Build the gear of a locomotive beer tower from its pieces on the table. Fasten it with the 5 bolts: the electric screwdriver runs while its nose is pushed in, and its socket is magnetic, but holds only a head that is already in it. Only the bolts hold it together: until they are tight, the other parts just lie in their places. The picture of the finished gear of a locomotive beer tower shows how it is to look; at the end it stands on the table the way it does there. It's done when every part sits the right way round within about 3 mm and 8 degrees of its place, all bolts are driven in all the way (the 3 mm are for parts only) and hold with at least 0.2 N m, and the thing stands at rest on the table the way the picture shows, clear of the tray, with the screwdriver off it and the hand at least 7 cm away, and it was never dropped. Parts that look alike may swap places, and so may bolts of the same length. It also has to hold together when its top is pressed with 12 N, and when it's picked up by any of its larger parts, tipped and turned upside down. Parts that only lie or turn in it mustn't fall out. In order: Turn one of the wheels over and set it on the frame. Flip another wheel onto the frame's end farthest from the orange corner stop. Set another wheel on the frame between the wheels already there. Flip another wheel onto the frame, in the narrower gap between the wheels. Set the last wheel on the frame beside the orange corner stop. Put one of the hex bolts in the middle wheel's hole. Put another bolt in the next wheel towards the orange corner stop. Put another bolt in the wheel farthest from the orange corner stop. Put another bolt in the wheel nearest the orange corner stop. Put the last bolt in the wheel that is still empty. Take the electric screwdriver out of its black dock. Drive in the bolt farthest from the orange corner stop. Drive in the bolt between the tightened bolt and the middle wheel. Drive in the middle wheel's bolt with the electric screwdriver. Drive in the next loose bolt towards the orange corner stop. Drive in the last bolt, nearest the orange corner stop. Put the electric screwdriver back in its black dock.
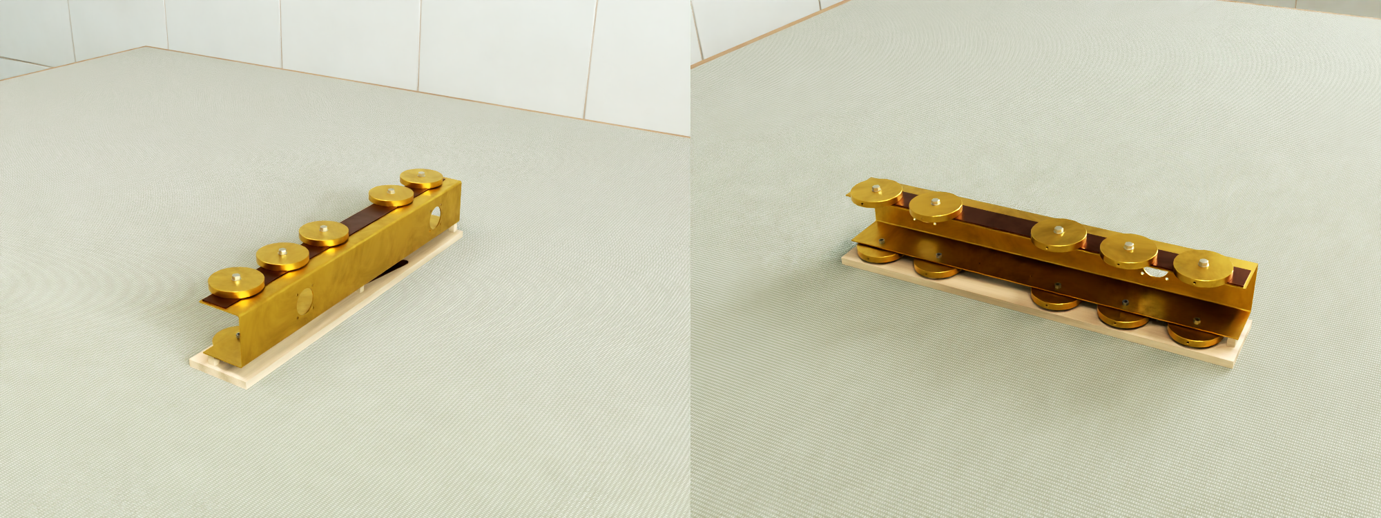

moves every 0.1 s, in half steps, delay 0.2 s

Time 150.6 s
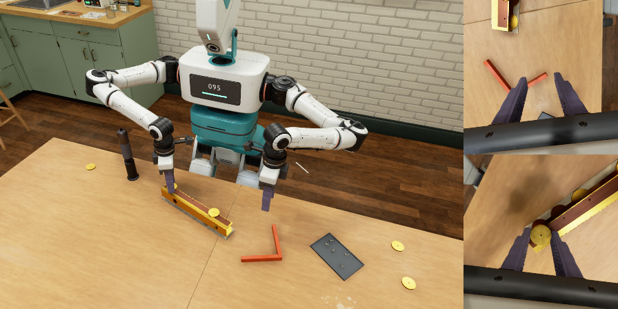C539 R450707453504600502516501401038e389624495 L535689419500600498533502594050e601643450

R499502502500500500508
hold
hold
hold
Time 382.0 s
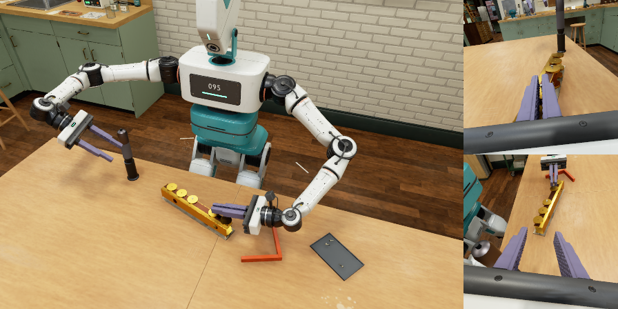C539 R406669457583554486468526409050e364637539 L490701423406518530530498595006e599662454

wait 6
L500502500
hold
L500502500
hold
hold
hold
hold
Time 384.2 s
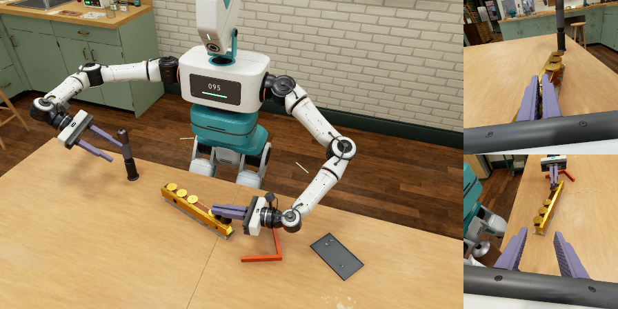C539 R406669457583554486468526409050e364637539 L490702423406519529530499595006e599662454

L498502499
L498502499
L500502500
L500502500500500500514
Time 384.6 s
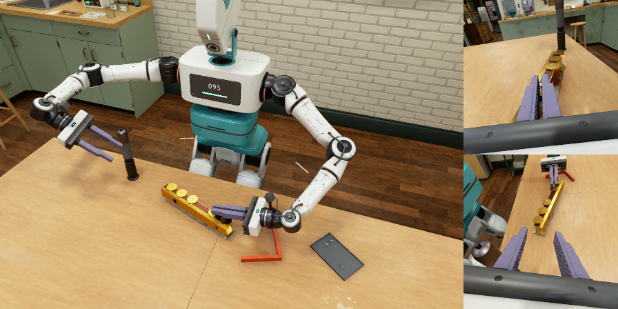C539 R406669457583554486468526409050e364637539 L490703423406519529530499595006e599662454

L500502500500500500512
hold
hold
hold
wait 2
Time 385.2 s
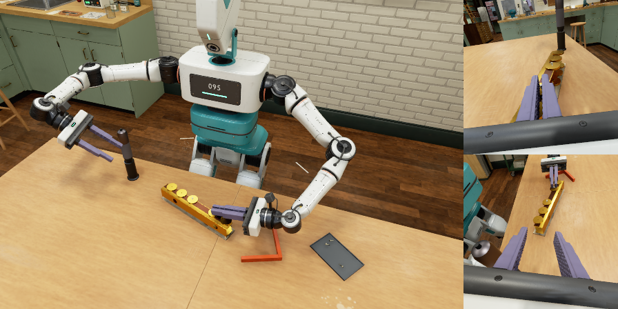C539 R406669457583554486468526409050e364637539 L490703423406519529530499595010e599663454

hold
hold
hold
hold
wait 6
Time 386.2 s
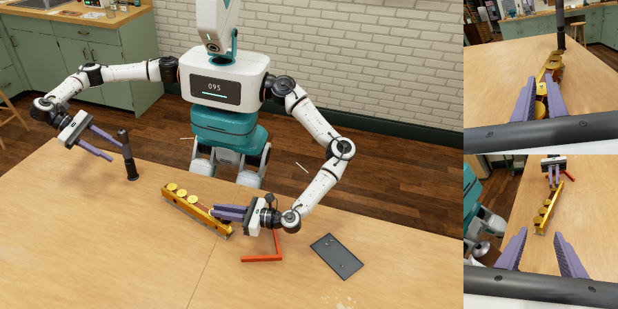C539 R406669457583554486468526409050e364637539 L490703423406519529530499595018e599663454

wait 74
L504488498501500498500
L508470498505498496504
L524456492513496487500
L544454484521494476500
L558460478528490468500
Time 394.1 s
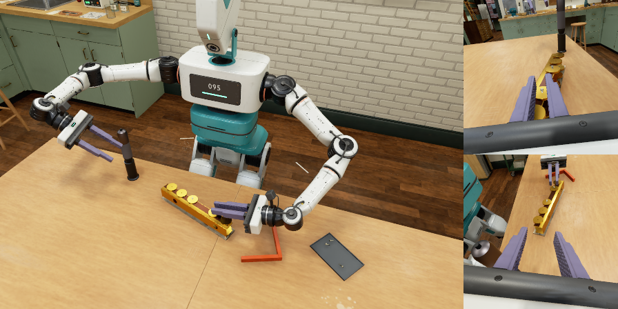C539 R406669457583554486468526409050e364637539 L493698422407522529528493596018e602658455

L564468475532488466497
L567478475533486464500
L568486473533482462500
L568492473533480462500e513460506
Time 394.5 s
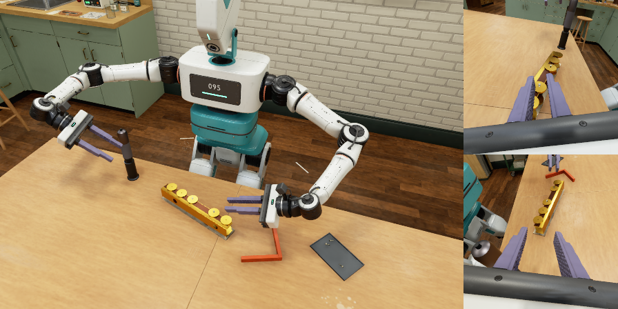C539 R406669457583554486468526409050e364637539 L506690417412539528514466593019e608648457

Re500508500 L567492472532478463500
L567492472529476464500
L568494473529474464500
L567496475528474466500
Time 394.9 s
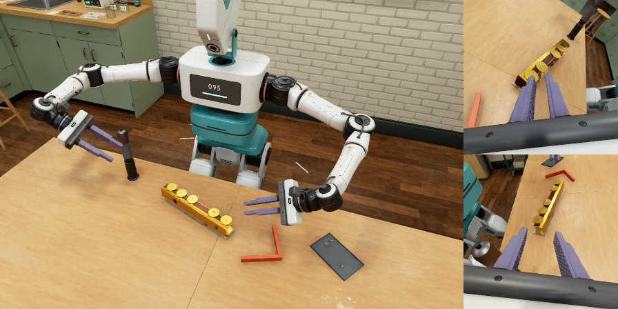C539 R406670457583554486468526409050e364638539 L521689410421557524486444582019e611641459

L565502474526472464500e498476499
Re499500502 L565504471526470464500
L566504469523468465500e494480494
Re500508500 L568506470520466466500
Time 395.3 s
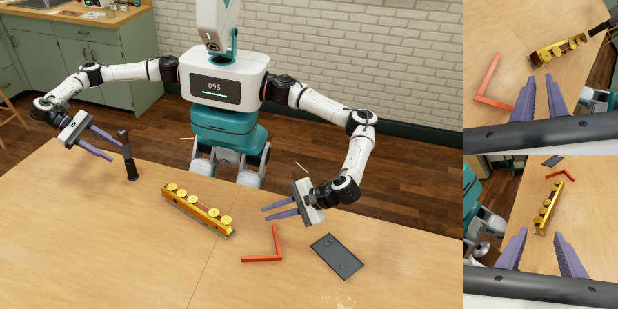C539 R406669457583554486468525409050e364637539 L536688404433571522454438563019e611637459

L568502470519464467500e496478495
Re500508500 L568512473519462467500
L567510472517462468500e494482494
Re500506500 L568516473515462467500
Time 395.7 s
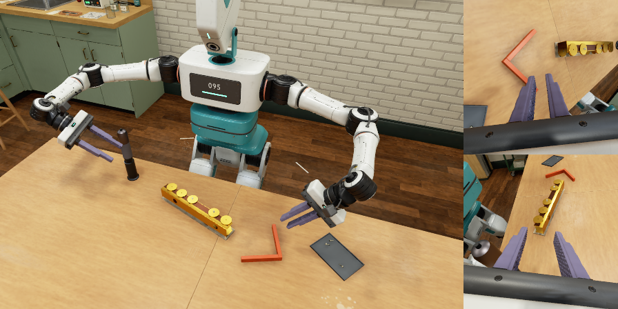C539 R406669457583554486468526409050e364637539 L551689398448583517425445536019e610634458

L564512473512460467500e493484493
L564518473511458469500
L563516470507458471500
L567524472505458470500
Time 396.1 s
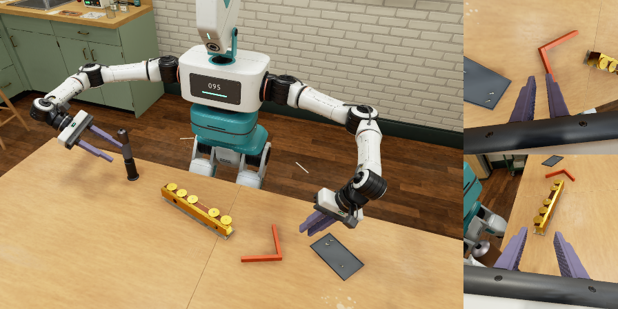C539 R406669457583554486468526409050e364637539 L566693392464593513407464505019e609631457

L567526472504458472500
L567530472502456472500
L567536472502456472500
L561542473499458476500
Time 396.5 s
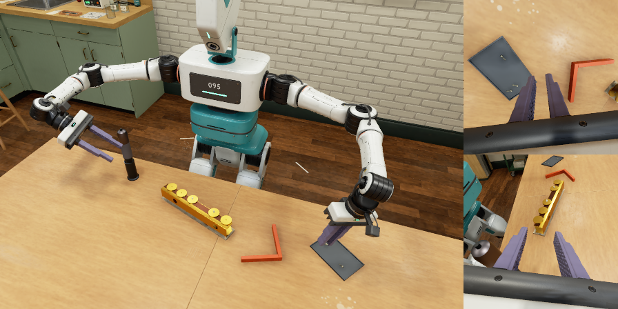C539 R406669457583554486468526409050e364637539 L581699386482598507405485472019e607631455

L557550475497460476500
L548554482496466481500
L535556487496476485500
L522550493497486491500
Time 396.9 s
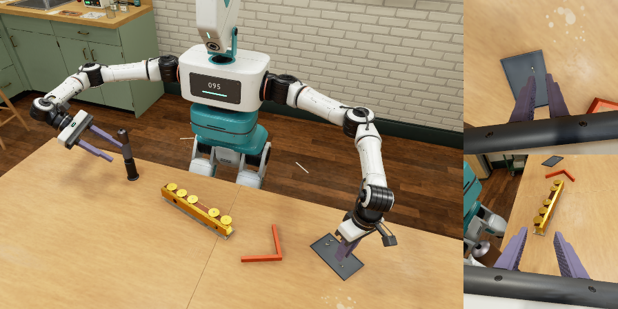C539 R406669457583554486468526409050e364637539 L593709380497600503417499445019e605633453

L509538497498494496500
L504522501
L502508501
hold
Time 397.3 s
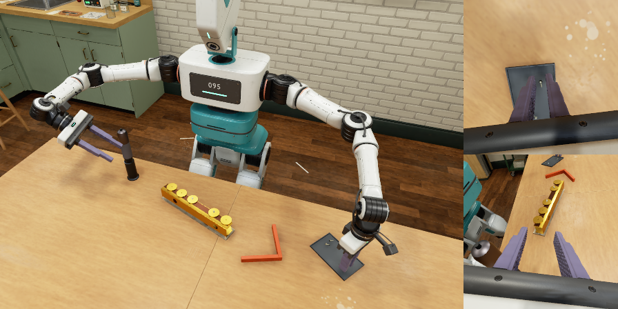C539 R406669457583554486468526409050e364637539 L596718380501600502421502439019e604636453

hold
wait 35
L500502500e498494499
Re499506502 L500508500
L498514499e497502498
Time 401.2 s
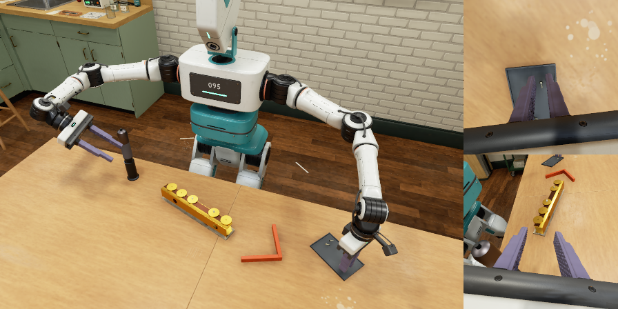C539 R406669457583554486468526409050e364637539 L597718380501600502421502439019e604635453

Re500506500 L500512500
L498506499e497496498
Re500506500 L501508503
L498506499e498496499
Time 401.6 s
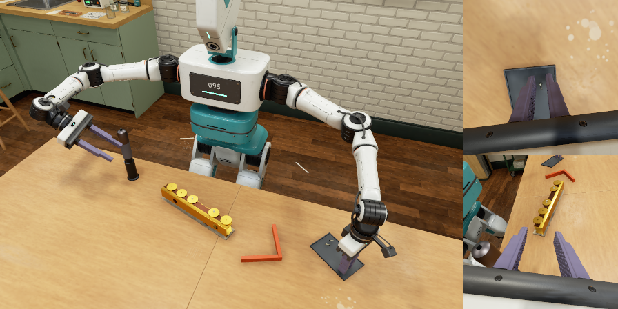C539 R406670457583554486468526409050e364637539 L596720380501600502421502439019e604637452

L502508501
hold
L502504501
L500504500500500500481
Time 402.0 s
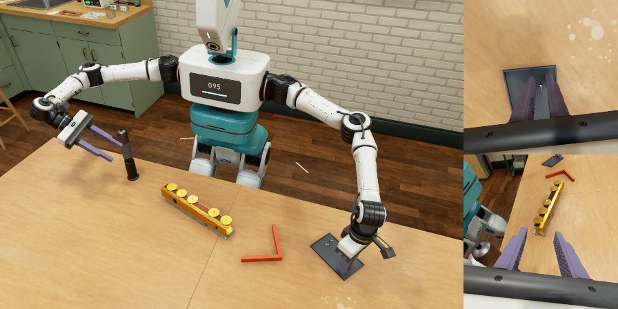C539 R406669457583554486468526409050e364637539 L596721380501600502421502439019e604636452

hold
hold
hold
hold
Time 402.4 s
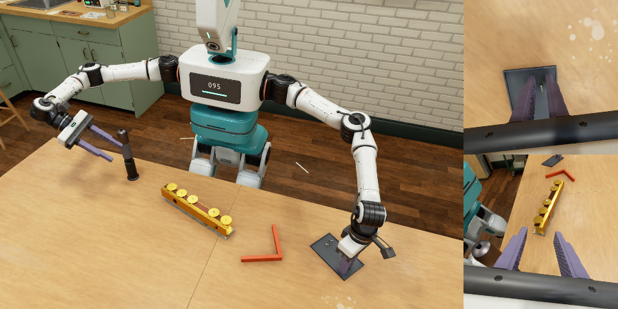C539 R406669457583554486468526409050e364637539 L597721380501600502421502439006e604636452

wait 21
L499500502
L497484501496502507500
L494466498489506512500
L481450499483516522500
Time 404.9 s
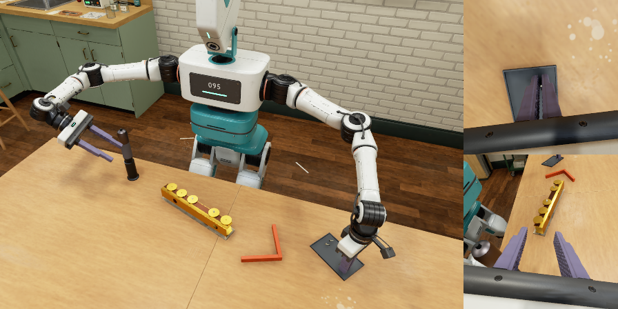C539 R406669457583554486468526409050e364637539 L596720380499600500420500440006e605636453

L467444500477524528500
L456448502473530530500
L447456501472532532500
L440462501470534531500
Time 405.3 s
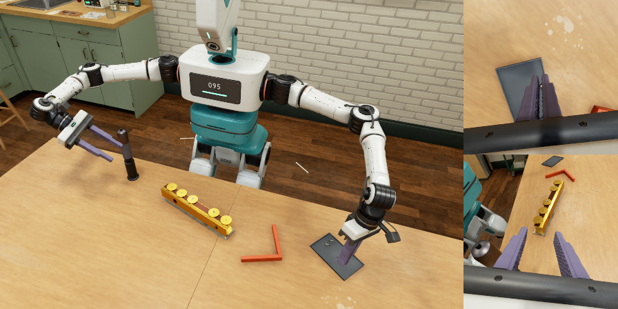C539 R406669457583554486468526409050e364637539 L590709380480597486414475456006e615634464

L436466503468536527500
L433468503467536524500
L430468504467534521500
L428474507465534520500
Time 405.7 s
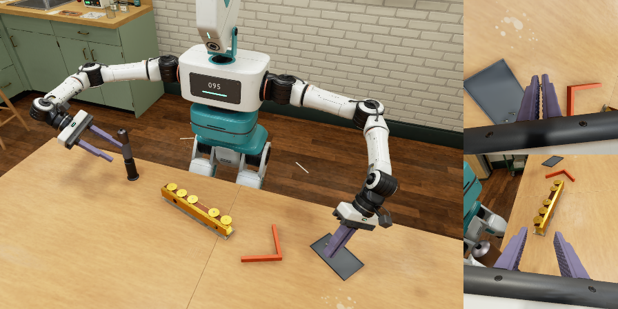C539 R406669457583554486468526409050e364637539 L576701380455585472414451489006e621635472

L424478510462532518500
L421480515461530515500
L417480517463528512500
L415480520463526512500
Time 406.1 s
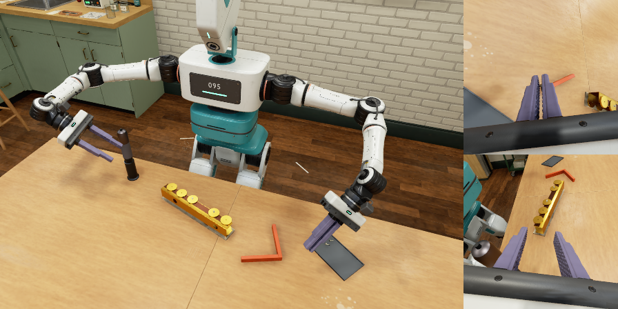C539 R406669457583554486468526409050e364637539 L559696382437569464422442525006e624636477

L414482522463524509500
L414486525462522506500
L411490530463520505500
L409492536466518504500
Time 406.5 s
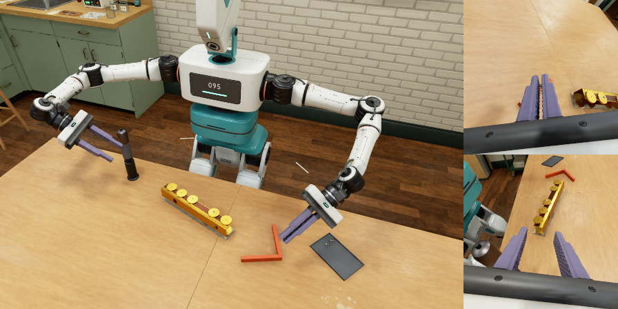C539 R406669457583554486468526409050e364637539 L540692387426553459433449554006e624636478

L408492537466516504500
L407490539467514502500
L407492542469514499500
L410494546472512498500
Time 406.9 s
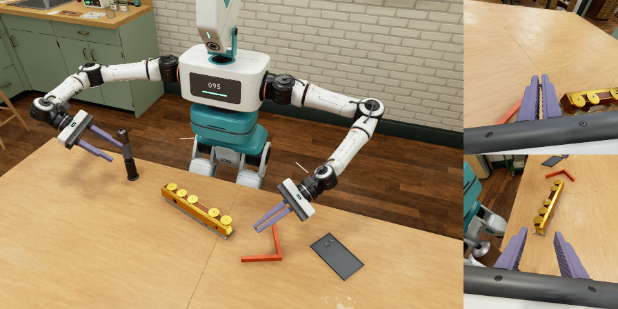C539 R406669457583554486468526409050e364637539 L519690395420541456442464573006e623638476

L412494550472510498500
L414494553474510500500
L415496559477510499500
L417496560479510498500e470522458
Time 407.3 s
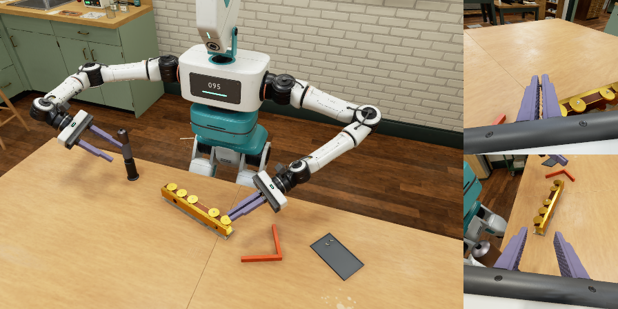C539 R406669457583554486468526409050e364637539 L500689406417532455448481583006e619642470

L415496559481508499500
L417502563483506501500
L420504567484506502500
L421508568489506502500
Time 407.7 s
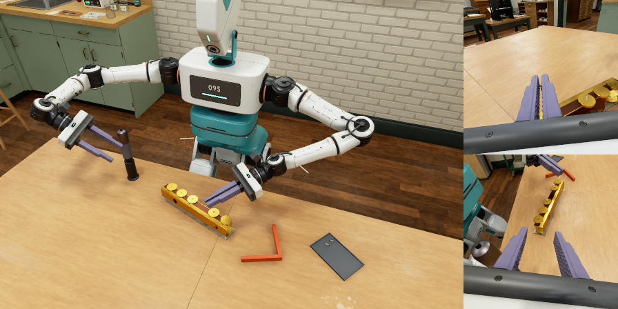C539 R406669457583554486468526409050e364639539 L481688420414526455453495588006e610648459

L424510567492504504500
L426512568494502506500
L427514569497500505500
L433518568497500505500
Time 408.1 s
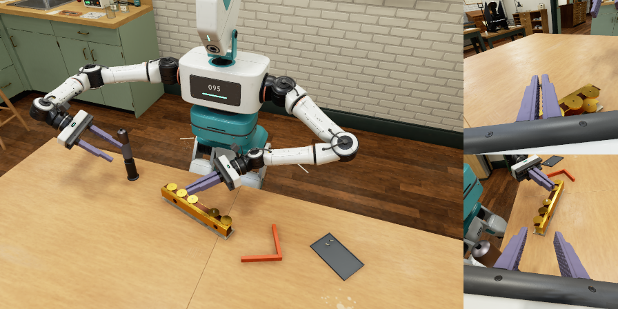C539 R406669457583554486468526409050e364639539 L464691435412520456455500589006e595659450

L442524565499498504500
L456526552
L468524537503498499500
L484522521
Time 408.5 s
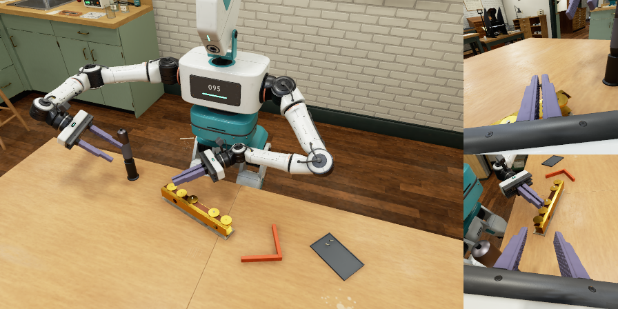C539 R406669457583554486468526409050e364639539 L452696449412517455454499589006e578672447

L494520508501500498500
L498514503
L499512502
hold
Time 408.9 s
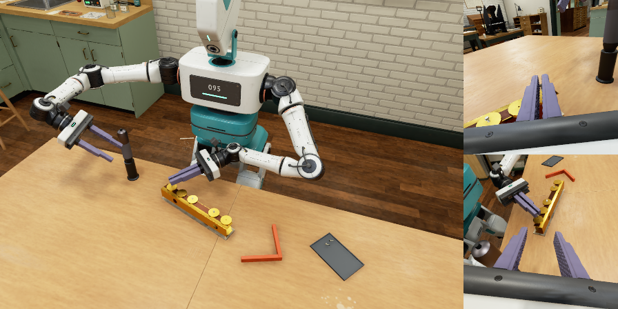C539 R406669457583554486468526409050e364639539 L449700452413518455454499589006e575676448

hold
hold
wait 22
L503502499501498503500
L503504499499498504500
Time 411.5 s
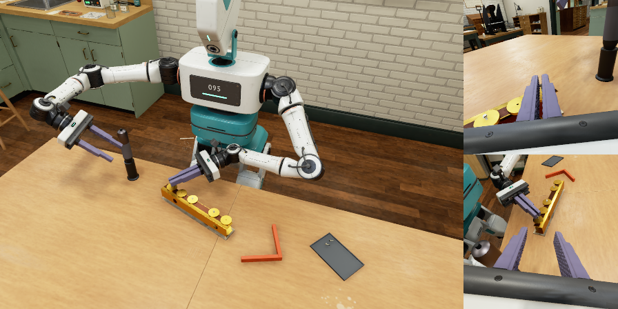C539 R406669457583554486468526409050e364639539 L449700452413519455454499589006e575676448

hold
L499502502
L499502502
hold
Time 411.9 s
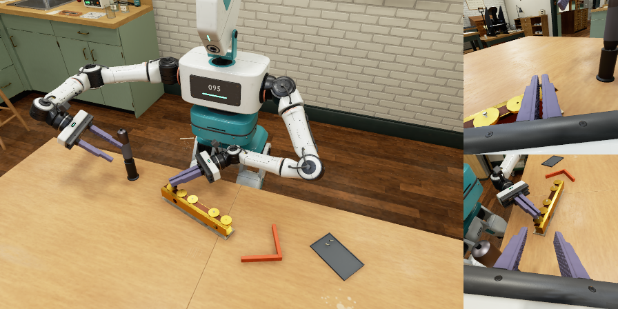C539 R406669457583554486468526409050e364639539 L450701452413517454453498588006e575678449

L500502500
L500504500
hold
hold
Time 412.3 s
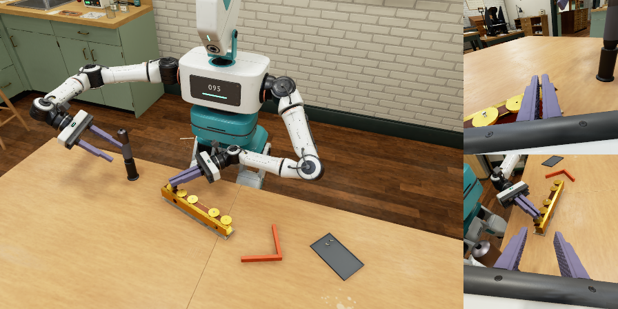C539 R406669457583554486468526409050e364639539 L450702452413517454453498588006e575678449

hold
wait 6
L500502500
L500504500503500499500
L500504500
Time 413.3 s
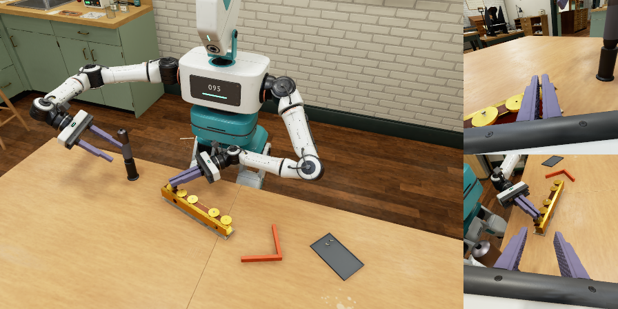C539 R406669457583554486468526409050e364639539 L450702452413517454453498588006e575678449

L500502500
L500504500
hold
L500502500
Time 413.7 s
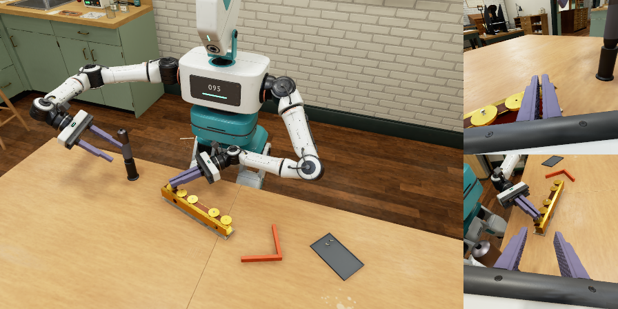C539 R406669457583554486468526409050e364639539 L450702452413518454453497588006e575678450

L500502500
L500502500500500500514
L500502500500500500512
L500500500
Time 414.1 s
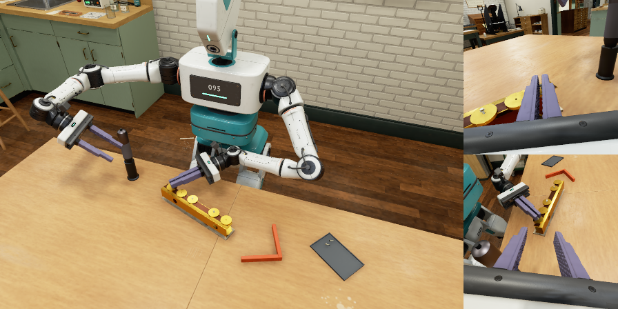C539 R406669457583554486468526409050e364639539 L450703452413518454453497588006e575678450

hold
hold
hold
hold
hold
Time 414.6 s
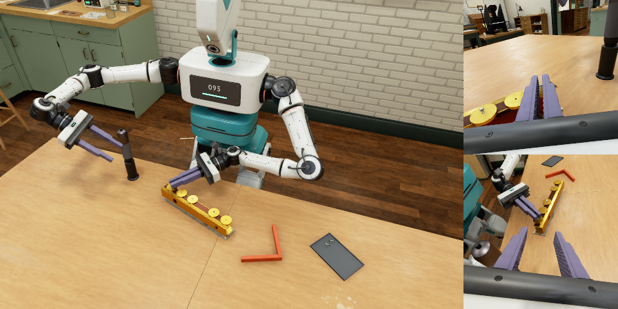C539 R406669457583554486468526409050e364639539 L450703452413518454453497588020e575678450

hold
hold
hold
hold
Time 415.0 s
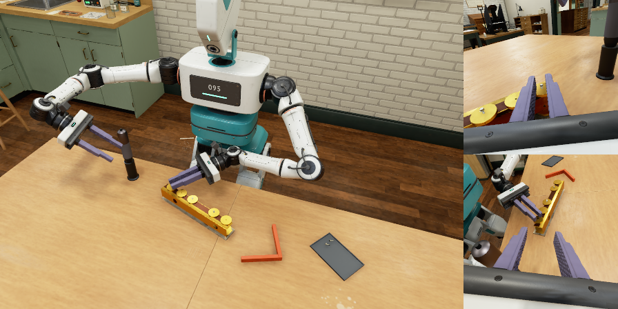C539 R406669457583554486468526409050e364639539 L450703452413518454453497588018e575678450

hold
hold
hold
hold
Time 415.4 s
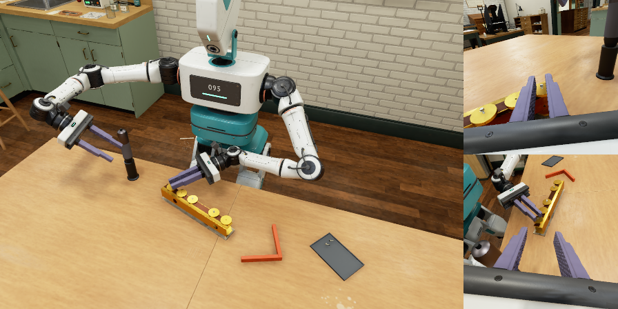C539 R406669457583554486468526409050e364639539 L450703452413518454453497588018e575678450

hold
hold
hold
hold
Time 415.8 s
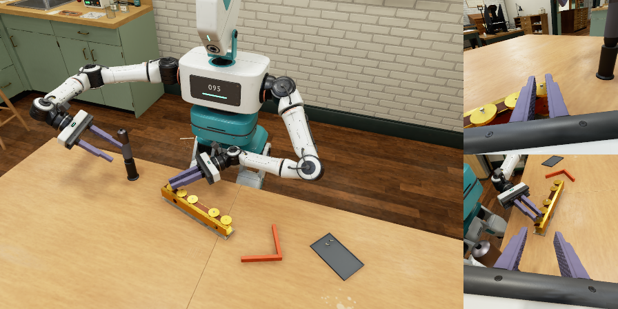C539 R406669457583554486468526409050e364639539 L450703452413518454453497588018e575678450

hold
hold
hold
hold
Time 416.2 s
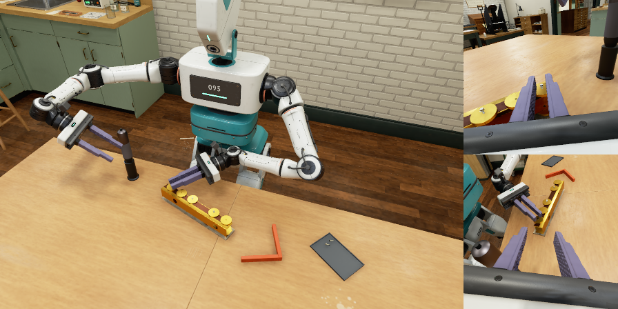C539 R406669457583554486468526409050e364639539 L450703452413518454453497588018e575678450

hold
hold
hold
hold
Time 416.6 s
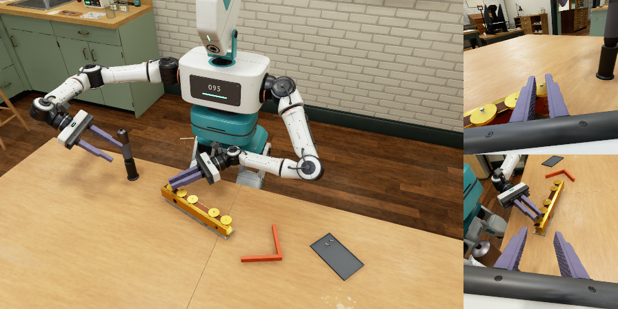C539 R406669457583554486468526409050e364639539 L450703452413518454453497588018e575678450

hold
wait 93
L500498500
L502480497499502502500
L509462489495504504503
